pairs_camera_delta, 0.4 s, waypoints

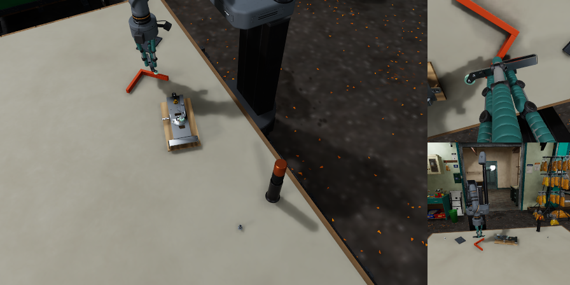R -256 -329 1402, 1 59 81, -78 -50 37, 23. Base. Camera 1025, -2 -59 -81

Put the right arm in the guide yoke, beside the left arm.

position x=+63 y=+114 z=-99 rotation rx=-0.4 ry=+2.1 rz=+2.8 grip=-6
